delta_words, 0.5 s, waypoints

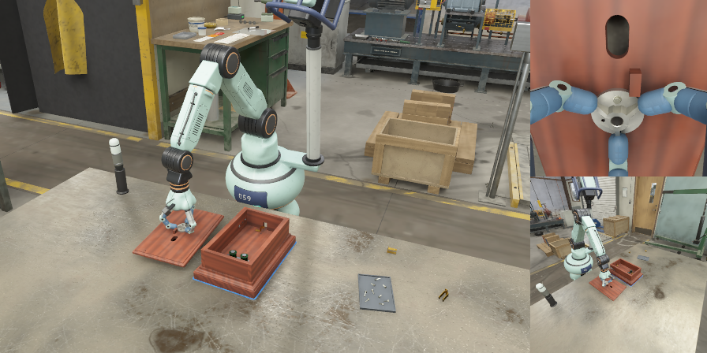R -258 873 1332, 1 100 0, -64 0 77, 39, tips 0 -28 132, 23 13 131, -24 13 131. Base. Camera 907, 1 45 89, 100 -2 0

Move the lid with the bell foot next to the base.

R right 15 down 20 cw 2 close 15t500512494i485491490m516491490
